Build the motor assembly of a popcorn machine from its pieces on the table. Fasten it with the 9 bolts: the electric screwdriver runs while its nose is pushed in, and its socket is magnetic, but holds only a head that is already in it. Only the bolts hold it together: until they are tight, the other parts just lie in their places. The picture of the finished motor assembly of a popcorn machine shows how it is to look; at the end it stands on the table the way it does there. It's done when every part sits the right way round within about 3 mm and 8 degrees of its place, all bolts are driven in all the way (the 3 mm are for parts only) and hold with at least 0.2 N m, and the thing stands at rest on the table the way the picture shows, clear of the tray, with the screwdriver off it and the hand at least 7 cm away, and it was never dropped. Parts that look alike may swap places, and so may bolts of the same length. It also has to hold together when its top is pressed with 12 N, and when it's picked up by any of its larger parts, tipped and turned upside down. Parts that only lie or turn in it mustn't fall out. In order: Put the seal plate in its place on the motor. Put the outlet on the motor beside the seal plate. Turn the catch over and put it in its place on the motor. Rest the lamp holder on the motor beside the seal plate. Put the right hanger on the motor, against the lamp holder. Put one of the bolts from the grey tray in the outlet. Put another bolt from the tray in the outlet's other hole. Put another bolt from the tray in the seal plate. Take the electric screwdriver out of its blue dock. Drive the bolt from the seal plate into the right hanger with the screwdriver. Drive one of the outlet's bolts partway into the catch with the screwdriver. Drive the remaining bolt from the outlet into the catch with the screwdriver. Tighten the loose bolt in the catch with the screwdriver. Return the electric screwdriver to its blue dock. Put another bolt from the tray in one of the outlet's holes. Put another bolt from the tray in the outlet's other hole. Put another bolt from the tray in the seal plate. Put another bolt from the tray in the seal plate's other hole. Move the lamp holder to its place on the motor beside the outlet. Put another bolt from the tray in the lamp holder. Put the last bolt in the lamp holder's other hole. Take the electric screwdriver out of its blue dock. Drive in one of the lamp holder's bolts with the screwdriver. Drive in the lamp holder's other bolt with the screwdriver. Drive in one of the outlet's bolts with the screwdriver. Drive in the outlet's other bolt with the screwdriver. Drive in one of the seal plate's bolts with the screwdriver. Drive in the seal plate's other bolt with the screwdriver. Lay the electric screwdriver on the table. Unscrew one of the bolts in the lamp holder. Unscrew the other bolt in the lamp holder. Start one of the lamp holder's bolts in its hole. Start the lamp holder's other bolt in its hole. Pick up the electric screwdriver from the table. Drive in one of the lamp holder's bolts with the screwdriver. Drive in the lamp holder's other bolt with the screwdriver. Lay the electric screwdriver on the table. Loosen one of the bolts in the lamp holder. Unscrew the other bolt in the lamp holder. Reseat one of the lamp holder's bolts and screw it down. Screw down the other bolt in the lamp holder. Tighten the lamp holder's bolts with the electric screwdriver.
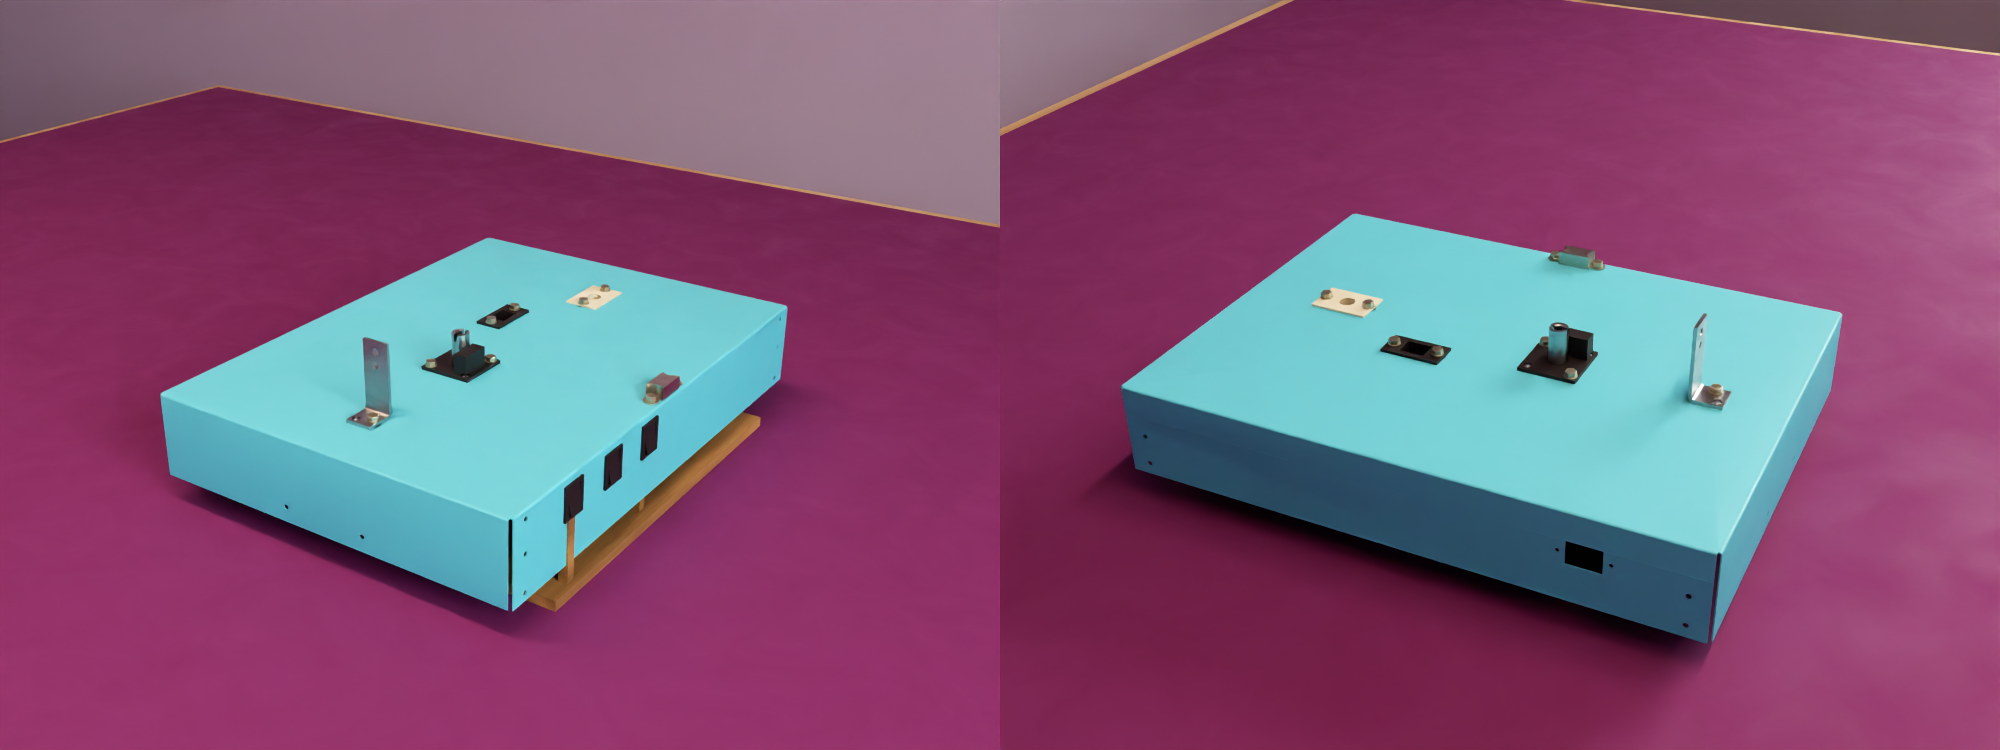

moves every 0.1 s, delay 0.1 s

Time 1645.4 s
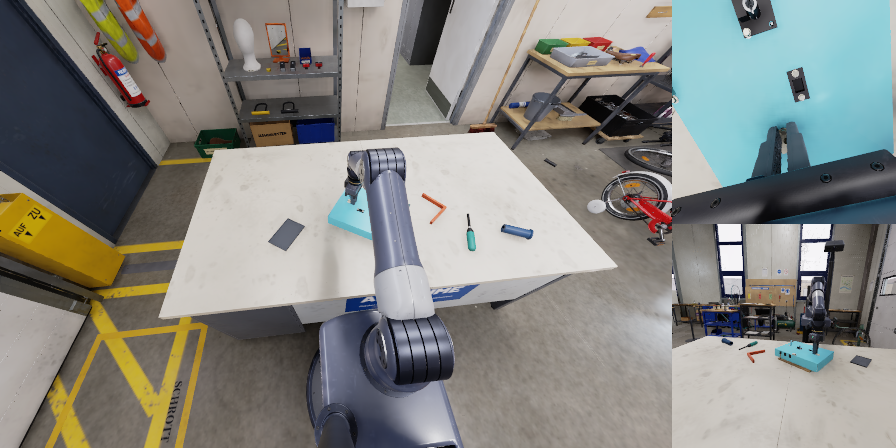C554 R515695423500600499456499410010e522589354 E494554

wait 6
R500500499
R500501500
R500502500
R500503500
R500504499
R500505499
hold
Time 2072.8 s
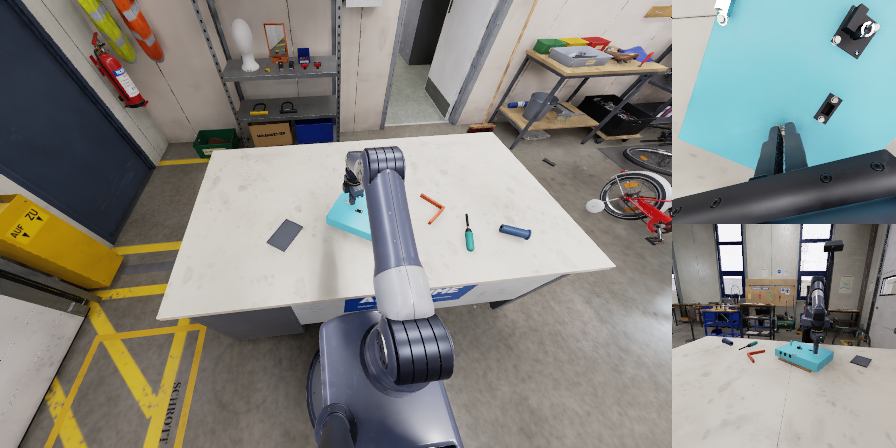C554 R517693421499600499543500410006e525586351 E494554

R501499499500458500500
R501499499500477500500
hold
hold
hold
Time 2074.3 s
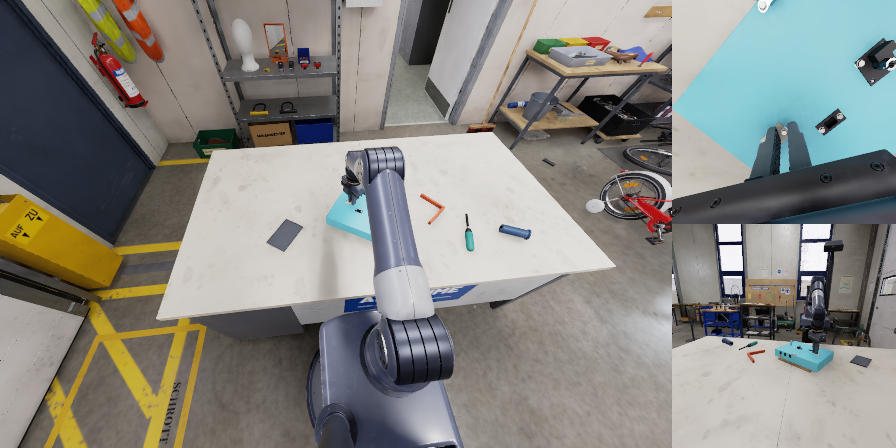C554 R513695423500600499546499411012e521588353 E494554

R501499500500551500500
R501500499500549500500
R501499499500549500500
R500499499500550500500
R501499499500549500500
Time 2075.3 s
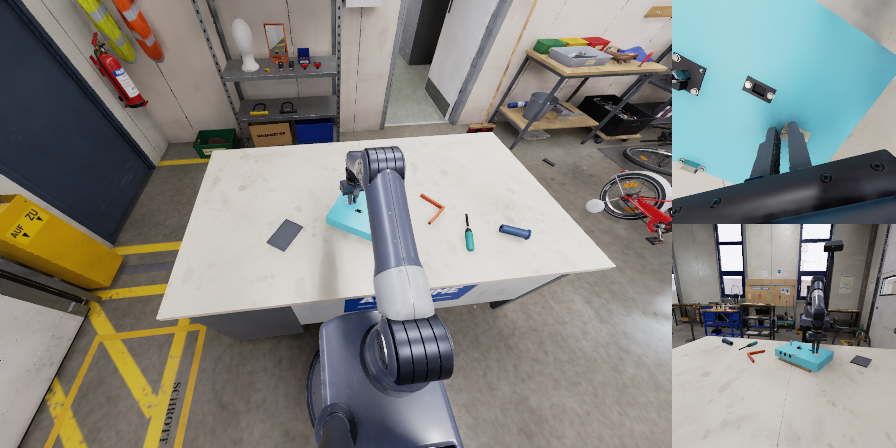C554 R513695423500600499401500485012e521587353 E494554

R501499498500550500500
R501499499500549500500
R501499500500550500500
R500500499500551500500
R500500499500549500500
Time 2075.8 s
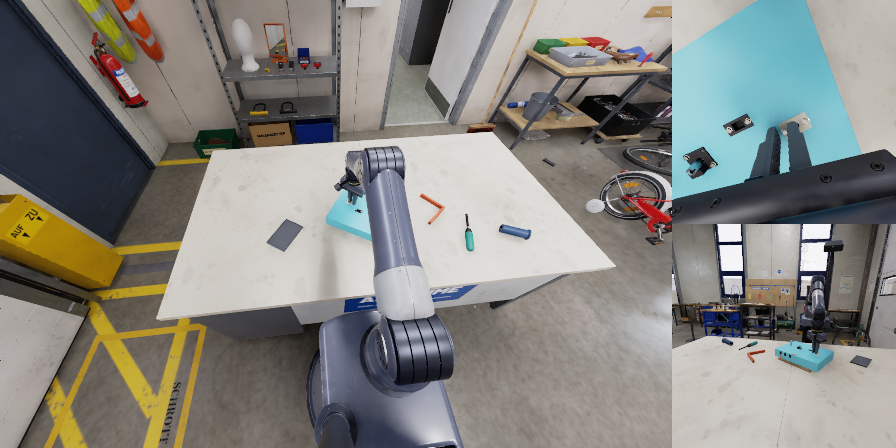C554 R513695422500600499424500565012e521587353 E494554

R500499499500549500500
R500499500500549500500
R500499500500535500500
R500499499500514500500
hold
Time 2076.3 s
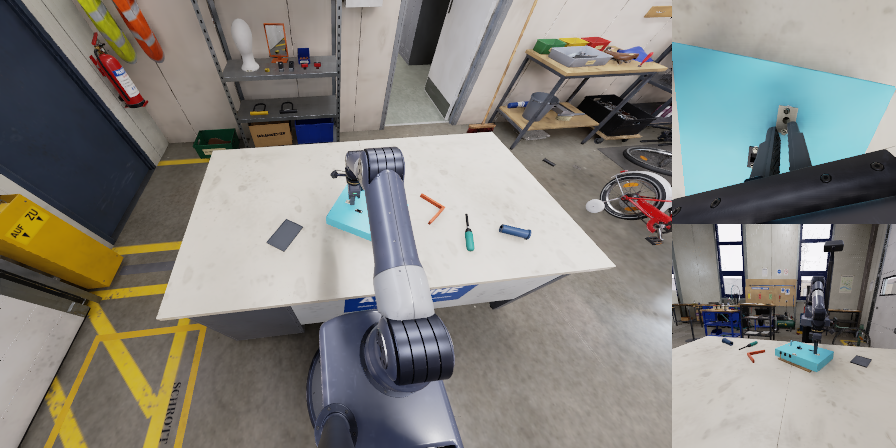C554 R513695423500600499502501600012e521588354 E494554

hold
hold
hold
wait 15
R501499499501500500488
hold
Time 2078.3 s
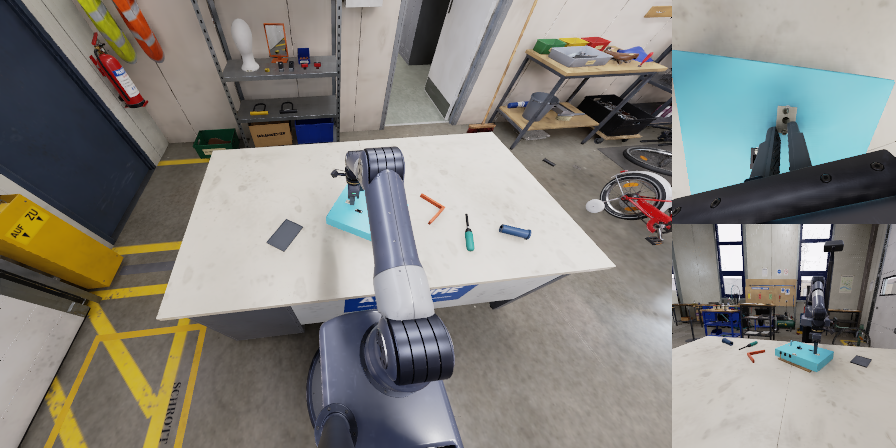C554 R513695423500600500502500600007e521587353 E494554

R500499499500500500500
hold
hold
hold
hold
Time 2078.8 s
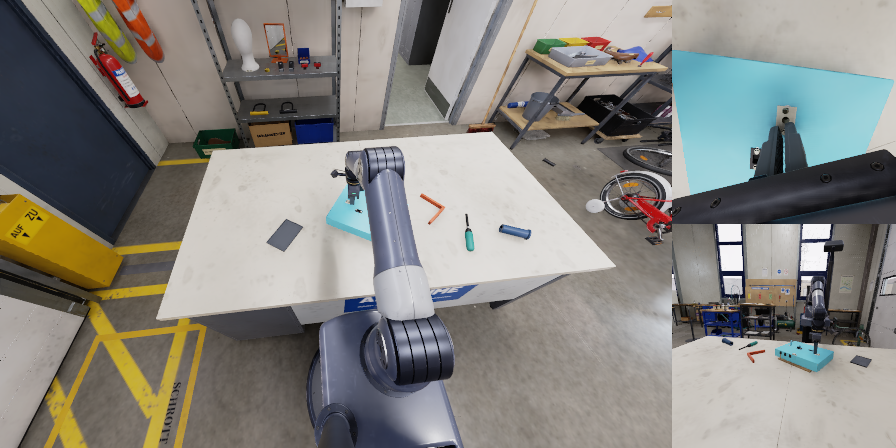C554 R513695423500600499502501600006e521587353 E494554

hold
hold
hold
hold
hold
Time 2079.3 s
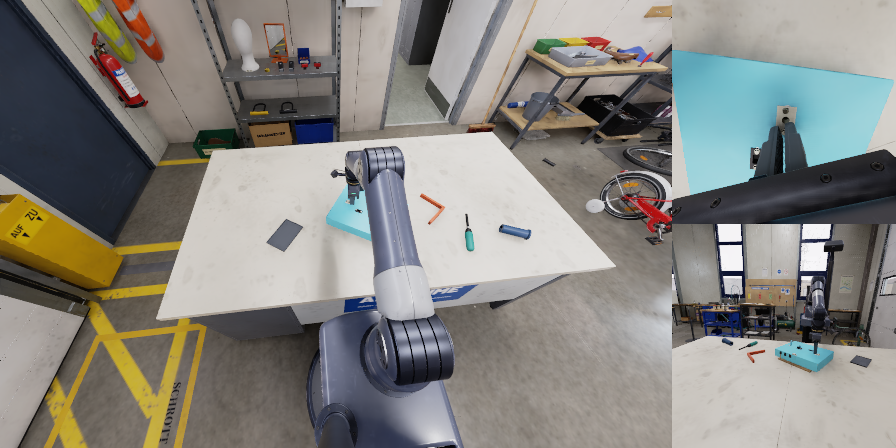C554 R513695423500600499502501600006e521587353 E494554

R500499499500499500500
R500499499500483500500
R500499499500463500500
R500499499500453500500
R501499499500451500500
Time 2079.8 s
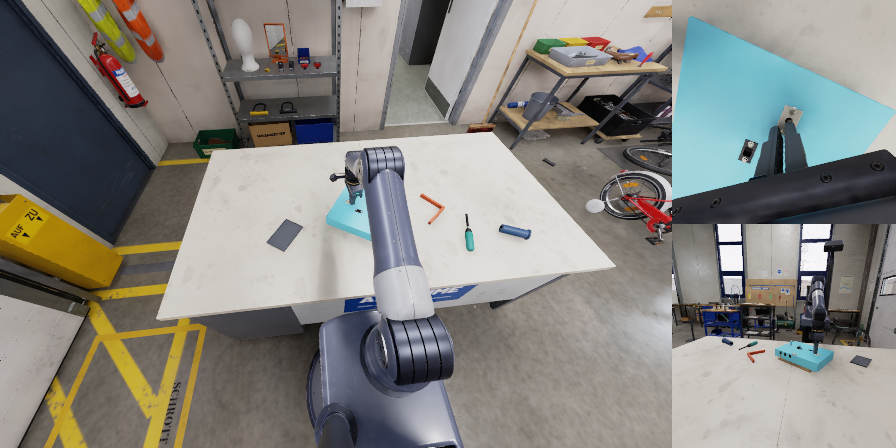C554 R513695423501600500466500594006e521587353 E494554

R501499499500450501500
R501499499499450500500
R501499499500450500500
R501499499500450500500
R501499499500451500500
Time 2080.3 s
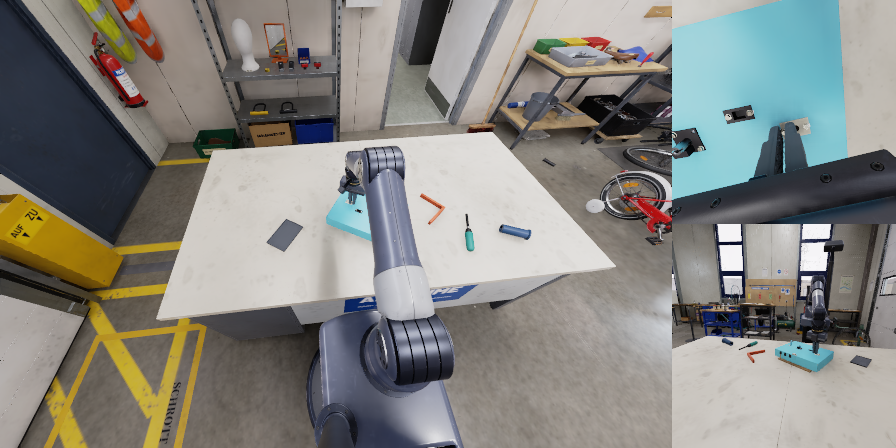C554 R517693420500600500402500518006e525585351 E494554

R501499499500450500500
R501500499500450500500
R501500499500450500500
R501500499500450500500
R501500499500450499500
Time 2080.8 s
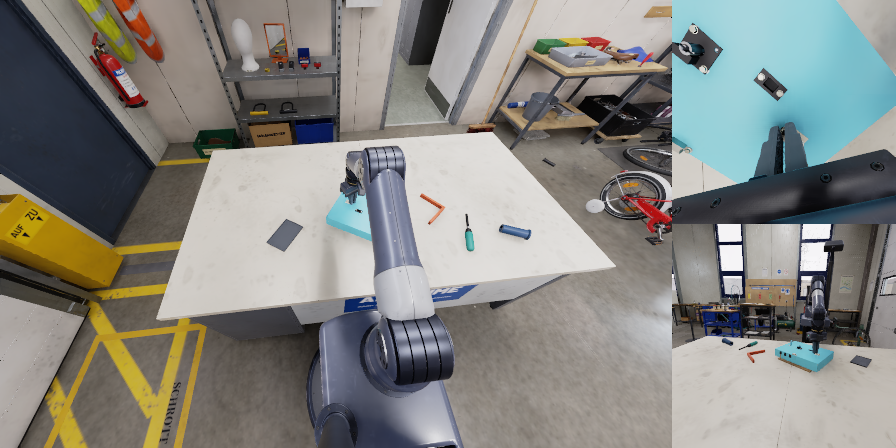C554 R513695423499600500429499430006e521587353 E494554

R501500499500451499500
R501500499500450500500
R501500499500450500500
R501500499500451499500
R501500499500451499500
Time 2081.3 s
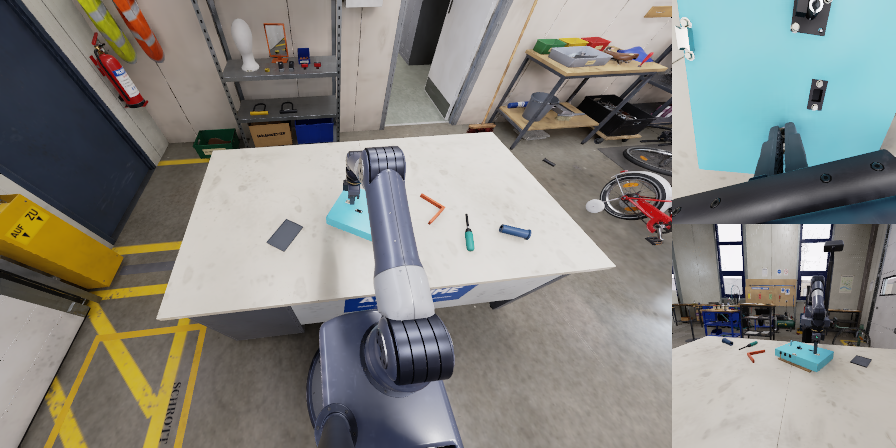C554 R513695423499600500506500400006e521587353 E494554

R501500499500450500500
R501500499500449500500
R501499499500452500500
R501499499500468500500
R501499499500487500500
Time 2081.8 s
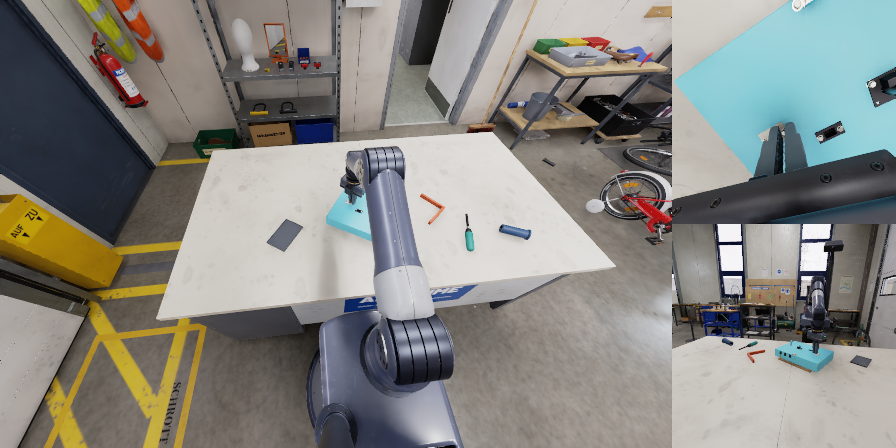C554 R513695423499600499582500443006e521587353 E494554

hold
hold
hold
hold
hold
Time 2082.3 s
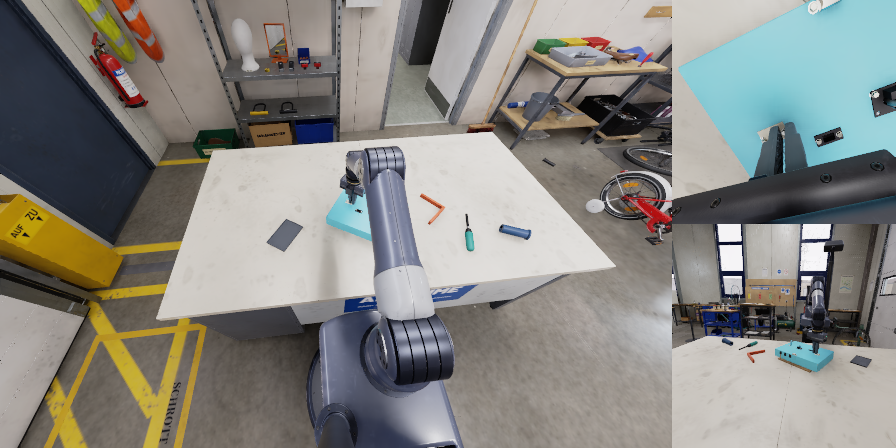C554 R513695423499600499585500448006e521587353 E494554

R501499499500500500515
R501499499500500500506
hold
hold
R500499499500511500500
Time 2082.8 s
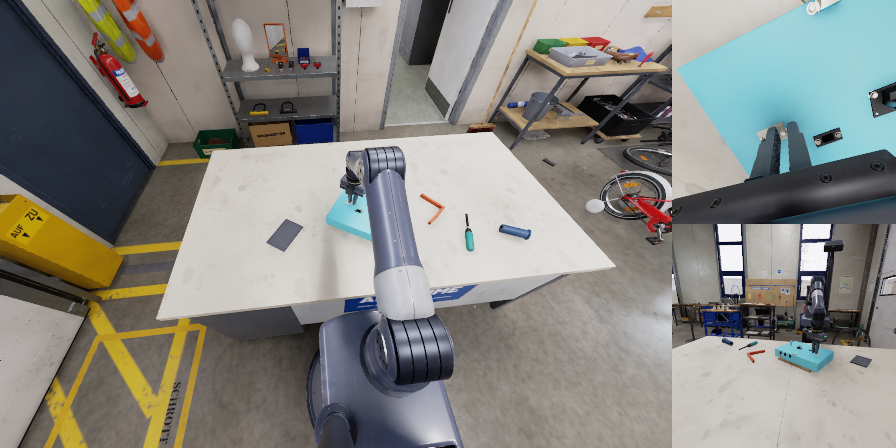C554 R513694423499600499585500448012e521587353 E494554

R500500499500531500500
R500500499500545500500
R501499499500549500500
R501499499500550500500
R501499500500549500500
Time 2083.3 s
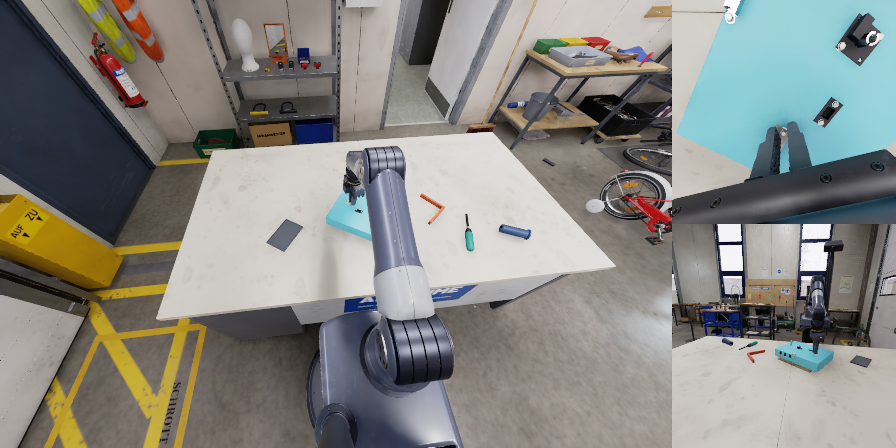C554 R514695423499600499522499403012e521587353 E494554

R500499500500549500500
R500499499500549500500
R500499498500549500500
R501499499500550500500
R501499499500550500500
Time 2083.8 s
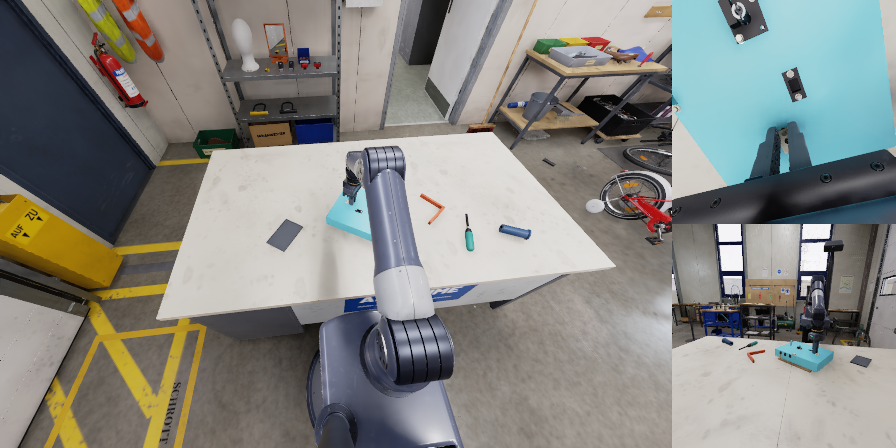C554 R514695422499600500442499419012e521587353 E494554

R500499499500550500500
R500499499500550500500
R500499500500549500500
R500500500500549500500
R500500499500550500500
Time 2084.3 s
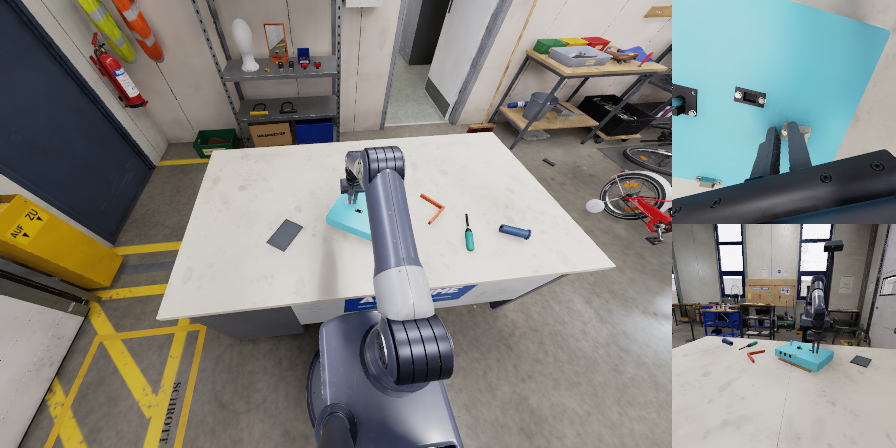C554 R513695423500600500400500500012e521587353 E494554

R500499498500550500500
R501499498500549500500
R501499499500551500500
R501500499500550500500
R501500499501549500500
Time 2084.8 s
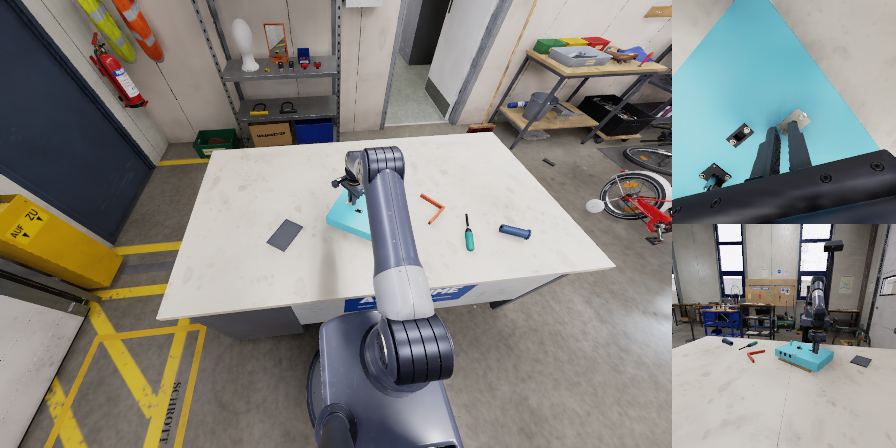C554 R513695422500600499450501587012e521588353 E494554

R501499499501550500500
R500498499500538500500
R500499499500518500500
hold
hold
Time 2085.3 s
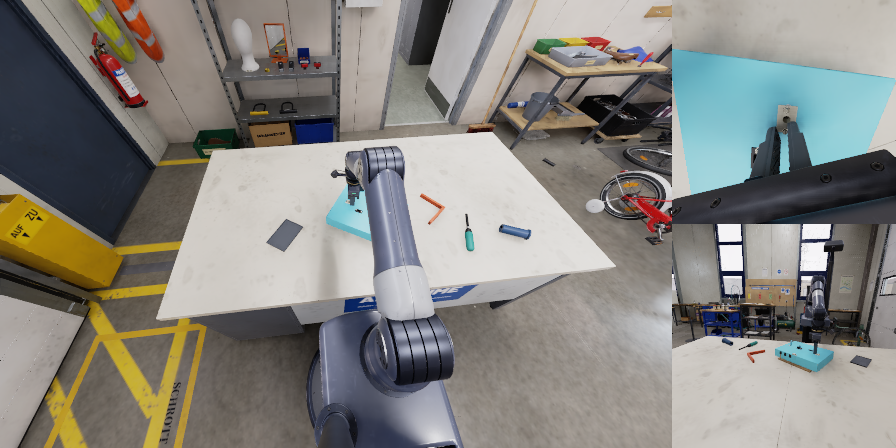C554 R513695422501600499503501600012e521587353 E494554

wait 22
R500499500
R499499501
hold
hold
R501499499
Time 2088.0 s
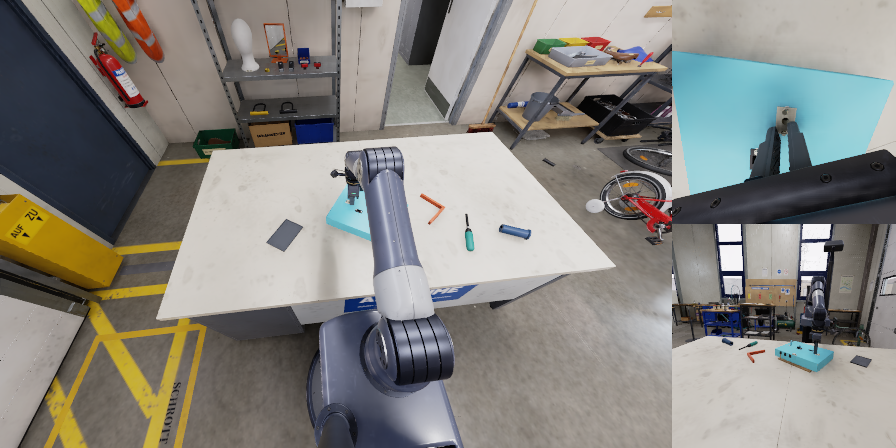C554 R513695423501600499502501600012e521588353 E494554

hold
hold
hold
hold
hold
hold
hold
hold
hold
hold
hold
hold
hold
hold
hold
hold
hold
hold
hold
hold
hold
hold
hold
hold
hold
hold
R501499499
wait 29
R501499500500500500488
hold
hold
hold
hold
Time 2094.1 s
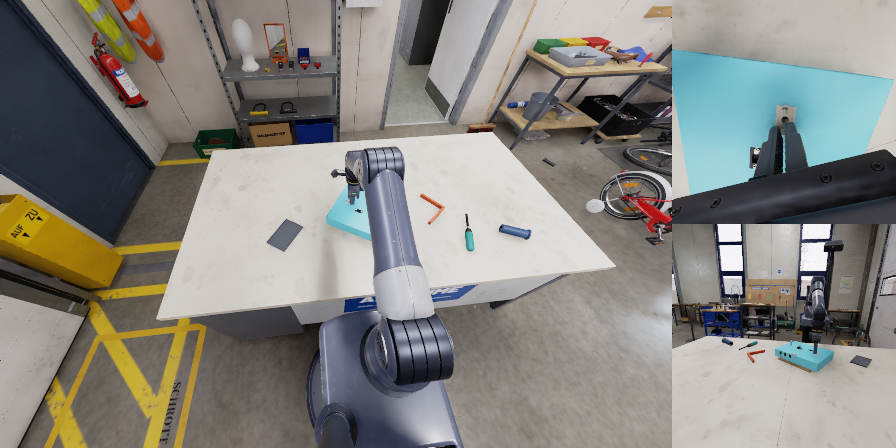C554 R513695423501600499502501600006e521588354 E494554

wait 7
R500500499500499500500
R500500499500483500500
R500500499500463500500
R500500499500453501500
R501500499500451501500
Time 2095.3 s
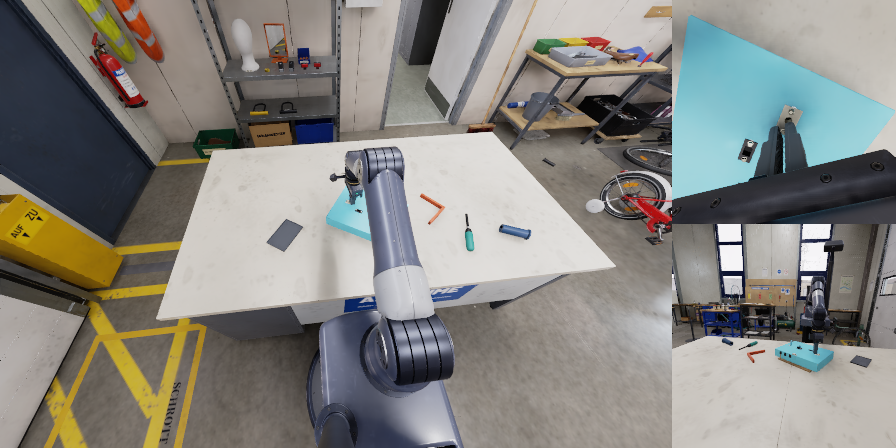C554 R513695423500600499457501590006e521588354 E494554

R501499499500450500500
R501499499500451500500
R501499499500451500500
R501499499500451500500
R500499499500451500500
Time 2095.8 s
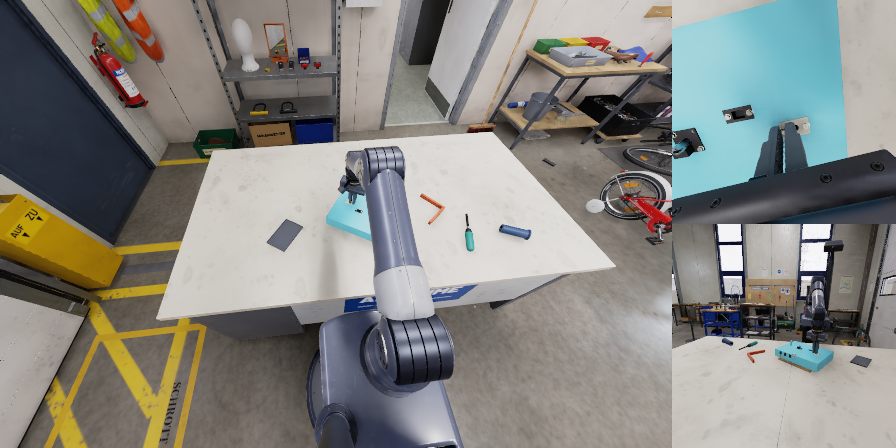C554 R513695423500600500402500518006e521587353 E494554

R500499499500450500500
R501499499500450500500
R501499499500450500500
R501499500500450500500
R501500500501450499500
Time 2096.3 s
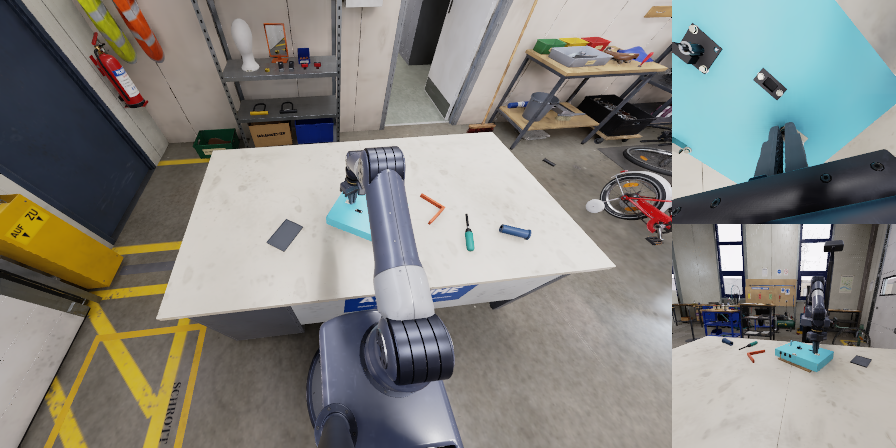C554 R513695423499600499429499429006e521588354 E494554

R502500499501451500500
R502500500500451500500
R502500500500451499500
R502500500501451499500
R502500500501450500500
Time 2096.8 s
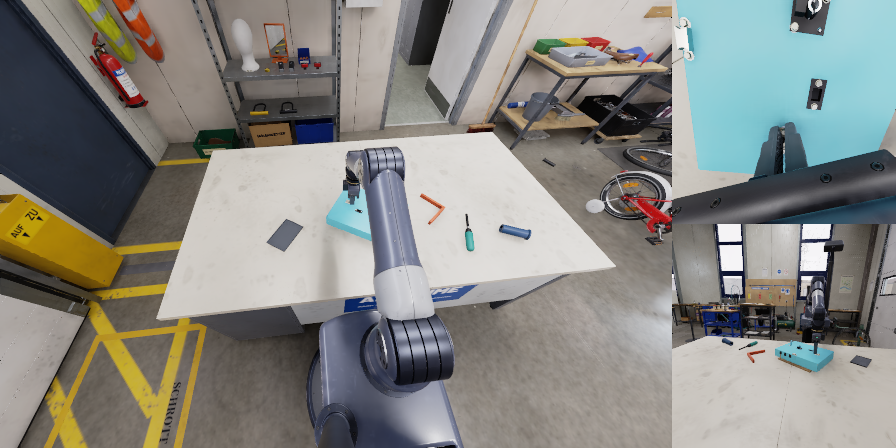C554 R513694423500600499516499401006e521588354 E494554

R502500500501450500500
R502500500501451500500
R501500500501452500500
R501500500501467499500
R501500500501487499500
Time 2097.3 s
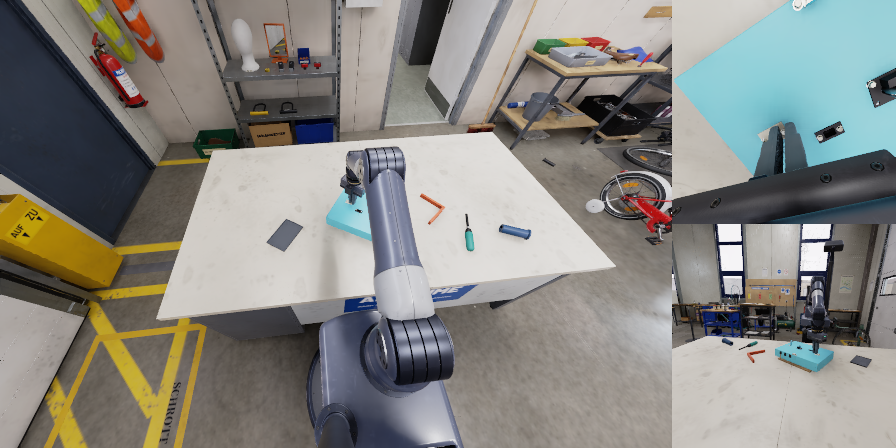C554 R513694423499600499582500443006e521588354 E494554

hold
hold
R501500500500501500500
hold
hold
hold
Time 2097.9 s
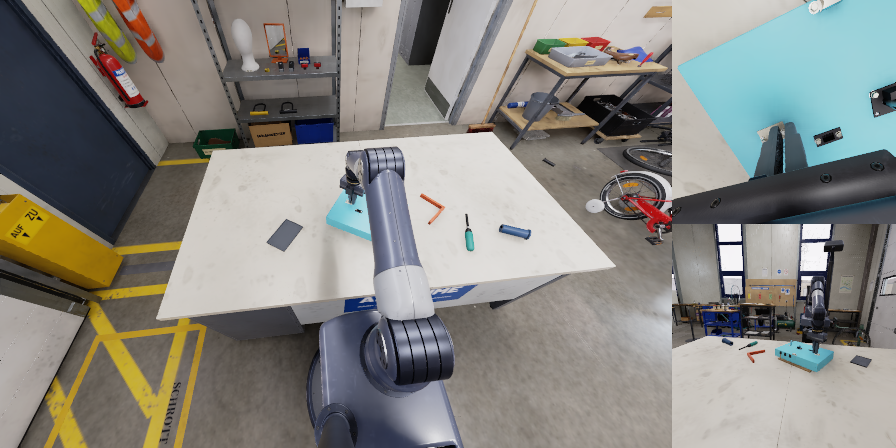C554 R513694423500600498586500448006e521588354 E494554

hold
hold
hold
hold
hold
hold
hold
hold
R501499500
hold
R501498499
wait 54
R501498499500500500514
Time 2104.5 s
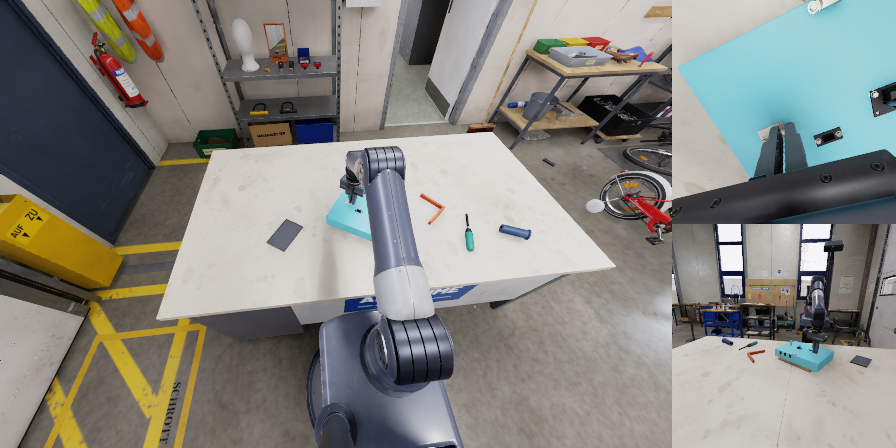C554 R517693421500600499585500448006e525586351 E494554

R501498499500500500505
R500499499
hold
R500500499500505500500
R501499500500523500500
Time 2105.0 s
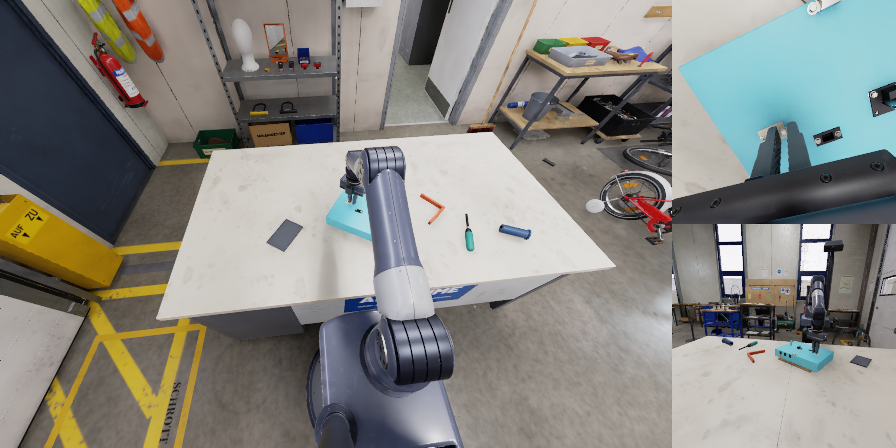C554 R513694423500600499585500447011e521587353 E494554

R501499500500541500500
R501499499500549500500
R500500498500549500500
R500499499500550500500
R500499499500549500500
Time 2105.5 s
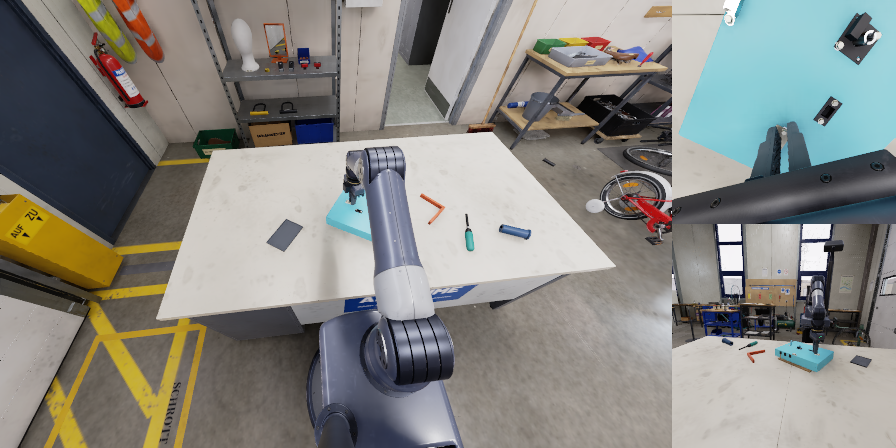C554 R513694423499600499521499402011e521587353 E494554

R500499499500550500500
R500500499500550500500
R500499499500549500500
R501499499500550500500
R501499500500549500500
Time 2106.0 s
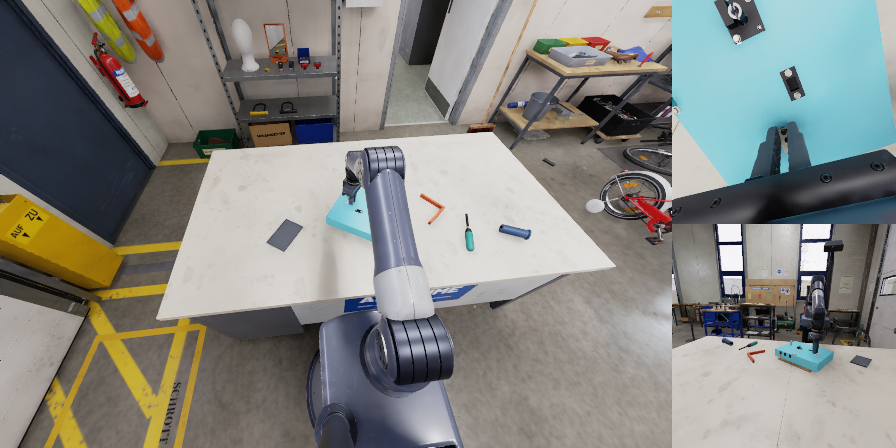C554 R513694423499600499433499426011e521587353 E494554

R501500500500550500500
R500500499500550500500
R500500499500550500500
R500499500500550500500
R501499500500550500500
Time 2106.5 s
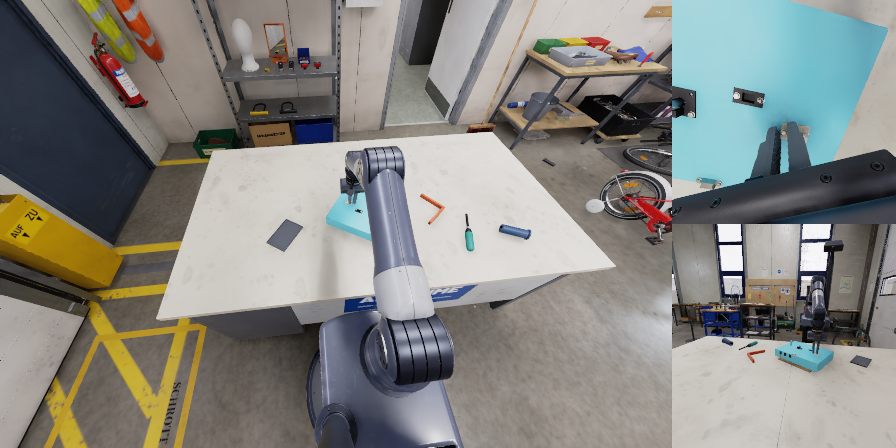C554 R513695423500600500401500511011e521588353 E494554

R501499499500550500500
R501499499500549500500
R501499499500551500500
R500500499500551500500
R500500499500550500500
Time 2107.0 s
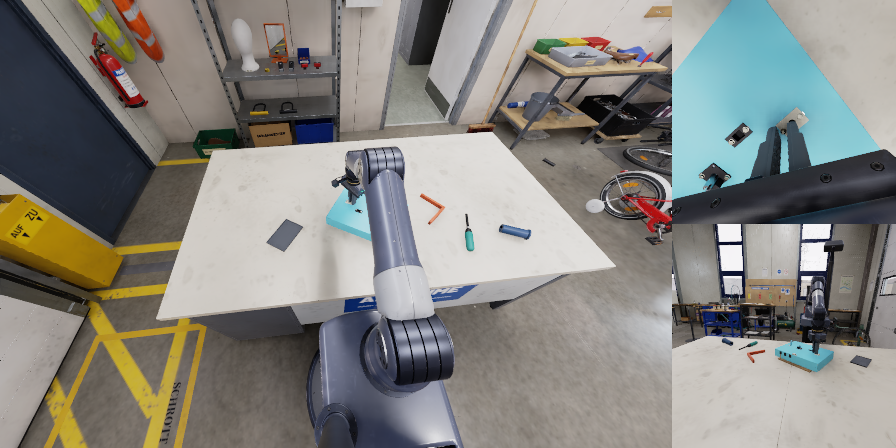C554 R513695423500600499453501588011e521588354 E494554

R500499499501545500500
R501499499501527500500
hold
hold
hold
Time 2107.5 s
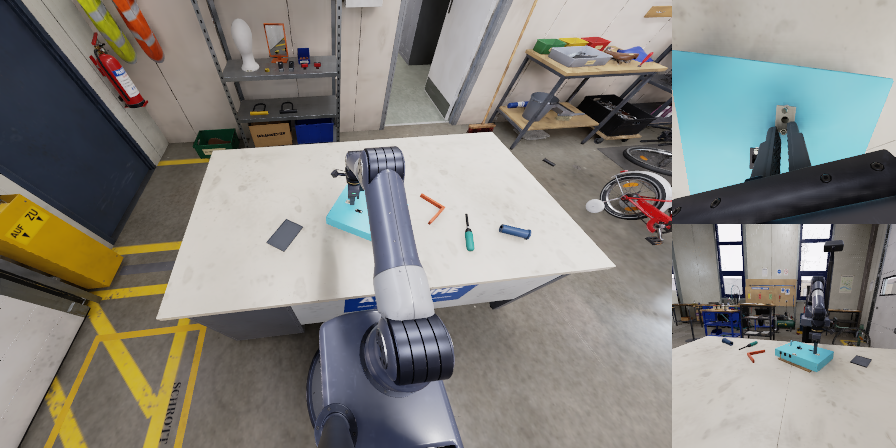C554 R513695423500600500503500600011e521588353 E494554

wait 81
R500499499500500500489
hold
hold
hold
hold
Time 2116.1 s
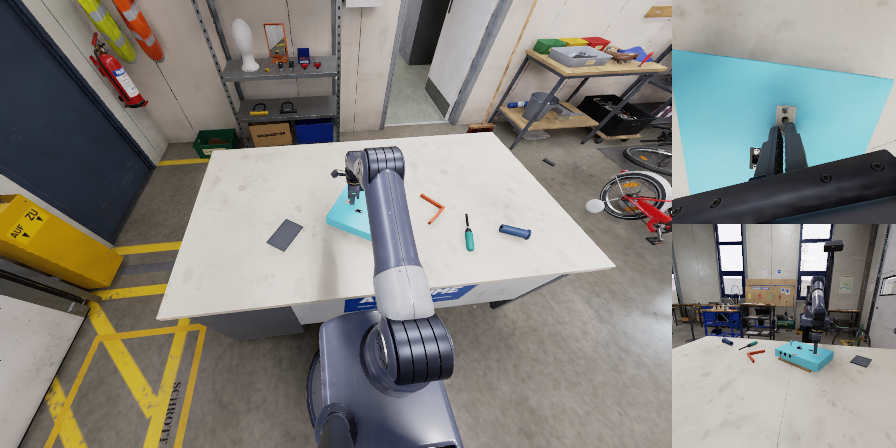C554 R513695423500600500502500600006e521588353 E494554

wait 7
R501499499500495500500
R500499499500477500500
R500499499500459500500
R500499499500452500500
R500499499500451500500
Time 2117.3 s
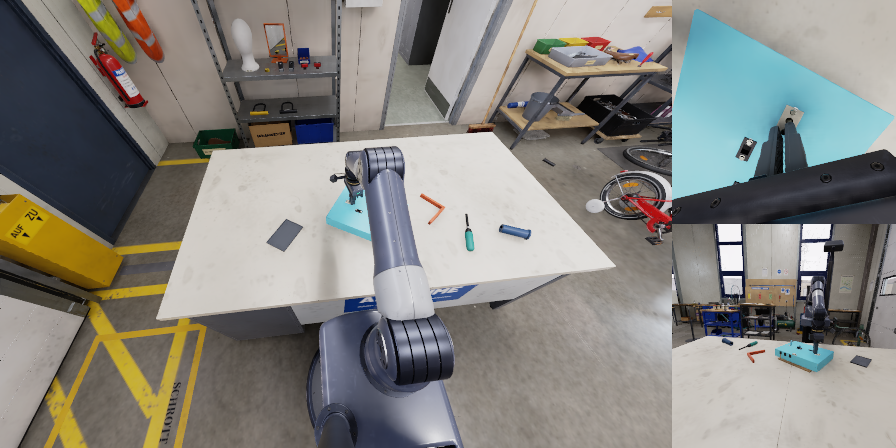C554 R513695423500600500460500592006e521587353 E494554

R500499499500451500500
R500498499499450500500
R500499499499450500500
R500499499500450500500
R501498499500450501500
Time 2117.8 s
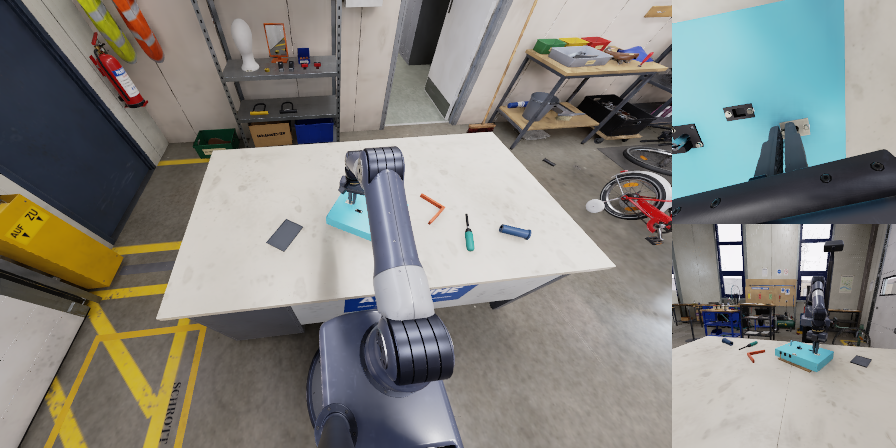C554 R517693421500600500402500522006e524586351 E494554

R501498499500450500500
R501498499500450500500
R501498499500450500500
R501499499500451500500
R500500499500451500500
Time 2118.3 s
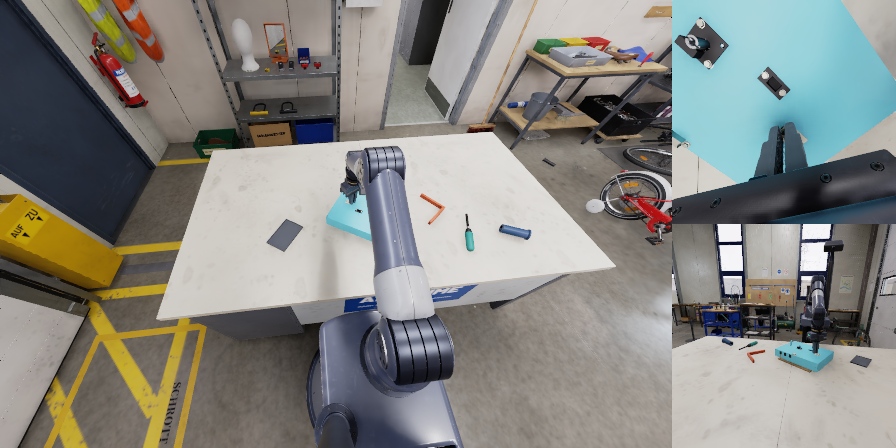C554 R514694423499600499432499426006e521587353 E494554

R500500499500450500500
R500499499500450500500
R500499499500450500500
R500499499500450500500
R501499499500449500500
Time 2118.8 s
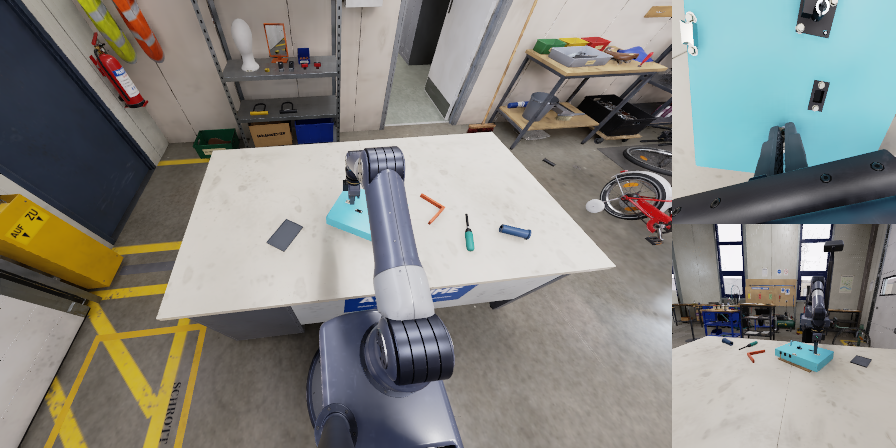C554 R513694423500600499521499402006e521588353 E494554

R501499499501450500500
R501499499501450500500
R501499499500456500500
R500499499500474500500
R500500499500492500500
